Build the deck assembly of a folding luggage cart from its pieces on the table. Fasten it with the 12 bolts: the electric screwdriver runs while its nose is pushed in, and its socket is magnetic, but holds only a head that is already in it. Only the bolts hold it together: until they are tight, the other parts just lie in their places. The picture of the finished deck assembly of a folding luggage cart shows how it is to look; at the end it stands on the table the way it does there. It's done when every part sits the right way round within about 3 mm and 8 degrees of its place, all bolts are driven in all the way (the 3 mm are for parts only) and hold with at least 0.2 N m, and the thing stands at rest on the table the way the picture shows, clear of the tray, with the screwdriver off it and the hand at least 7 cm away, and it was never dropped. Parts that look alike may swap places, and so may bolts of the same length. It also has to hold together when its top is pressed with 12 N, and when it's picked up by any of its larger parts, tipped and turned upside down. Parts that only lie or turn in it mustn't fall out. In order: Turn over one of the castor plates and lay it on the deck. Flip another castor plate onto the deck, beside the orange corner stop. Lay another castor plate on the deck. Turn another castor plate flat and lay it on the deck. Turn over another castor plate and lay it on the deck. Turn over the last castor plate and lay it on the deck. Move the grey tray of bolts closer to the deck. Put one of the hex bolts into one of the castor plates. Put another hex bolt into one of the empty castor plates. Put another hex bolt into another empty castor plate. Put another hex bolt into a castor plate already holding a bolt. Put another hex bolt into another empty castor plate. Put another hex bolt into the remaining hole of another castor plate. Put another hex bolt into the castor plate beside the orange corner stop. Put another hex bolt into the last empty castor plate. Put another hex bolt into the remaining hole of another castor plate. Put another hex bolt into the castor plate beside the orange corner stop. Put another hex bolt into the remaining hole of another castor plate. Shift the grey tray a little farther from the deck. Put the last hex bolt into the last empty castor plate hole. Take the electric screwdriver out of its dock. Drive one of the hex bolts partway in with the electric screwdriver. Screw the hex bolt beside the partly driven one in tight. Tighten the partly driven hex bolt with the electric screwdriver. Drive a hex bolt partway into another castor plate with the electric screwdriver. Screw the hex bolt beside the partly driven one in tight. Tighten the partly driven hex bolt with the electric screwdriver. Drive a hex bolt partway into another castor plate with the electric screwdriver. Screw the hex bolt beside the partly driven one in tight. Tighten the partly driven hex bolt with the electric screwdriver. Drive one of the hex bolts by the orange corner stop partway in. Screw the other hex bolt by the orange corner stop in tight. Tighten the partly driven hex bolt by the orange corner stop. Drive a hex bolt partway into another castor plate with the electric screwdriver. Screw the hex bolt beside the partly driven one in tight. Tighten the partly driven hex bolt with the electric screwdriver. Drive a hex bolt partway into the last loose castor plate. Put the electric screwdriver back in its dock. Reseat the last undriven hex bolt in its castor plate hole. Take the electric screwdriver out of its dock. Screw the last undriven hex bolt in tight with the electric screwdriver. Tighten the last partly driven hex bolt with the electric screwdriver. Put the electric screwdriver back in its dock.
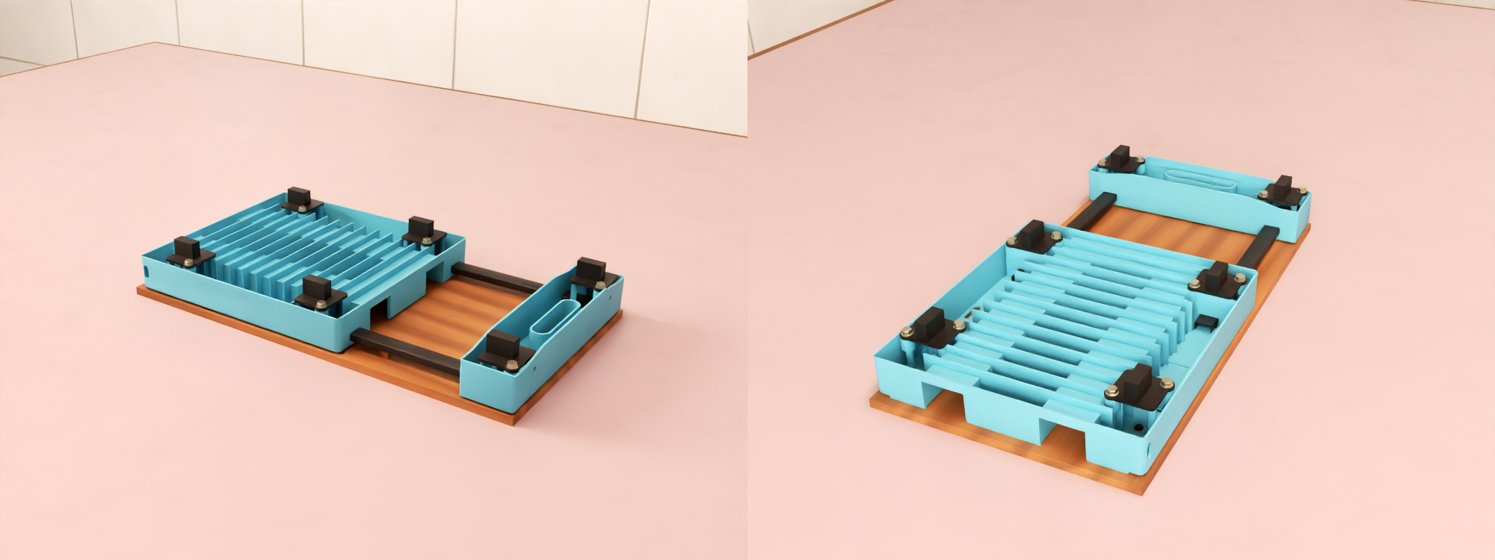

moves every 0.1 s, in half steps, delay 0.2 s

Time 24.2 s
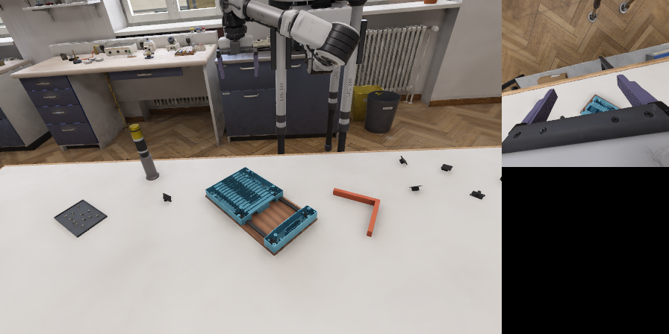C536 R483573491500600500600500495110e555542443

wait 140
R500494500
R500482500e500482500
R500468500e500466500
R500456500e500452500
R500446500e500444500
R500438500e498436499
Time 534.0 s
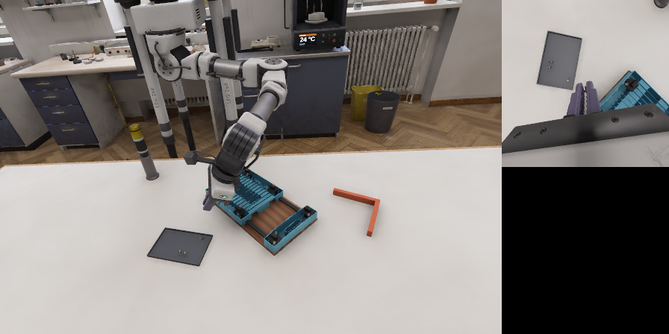C536 R465621379459590512481479596006e512560459

R593500551511474452500
R593504551510474454500
R590508552507472454500
R588512550506474455500
R579514546503476459500
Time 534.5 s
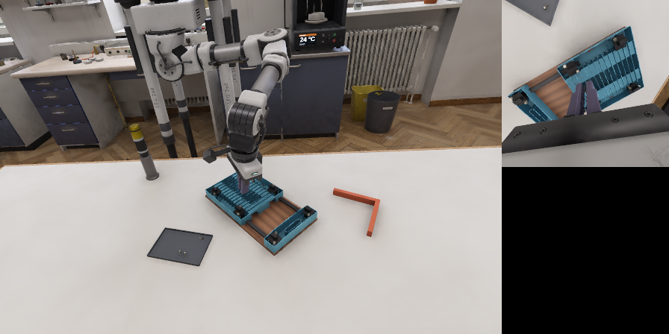C536 R489621393496599516450484585006e514543469

R566514537501480464500
R548510527499486476500
R530508517500492484500
R514504509
hold
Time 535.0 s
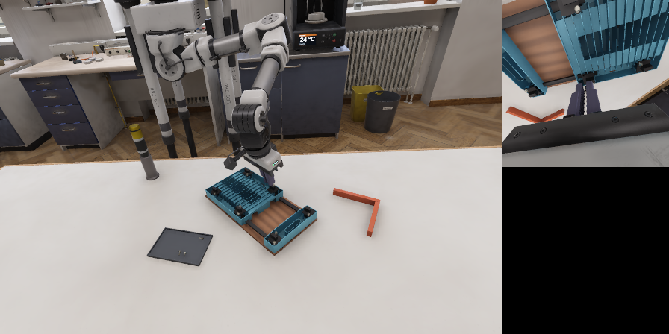C536 R505624402520596519434499575006e514537473

hold
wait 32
R498502499
R497508497
R497516495
R494526492
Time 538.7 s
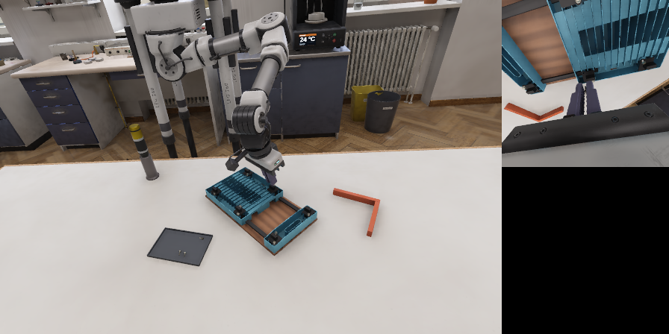C536 R505625402521596519434500575006e514537473

R492530494
R497528497
R500522500
R500514500
R500508500
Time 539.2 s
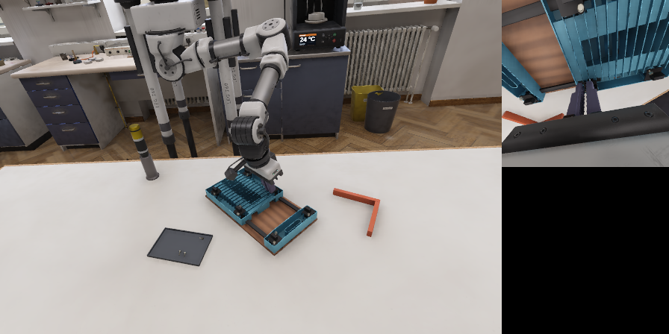C536 R504632401521596519434499575006e514541470

R501504498
R501504498
hold
R500504500
hold
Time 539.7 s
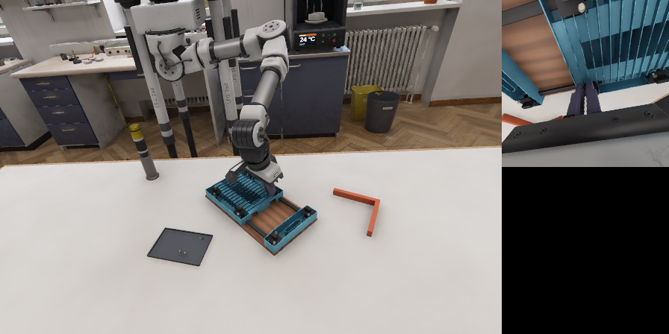C536 R504633401521596519434500575006e514541469

hold
hold
hold
hold
hold
hold
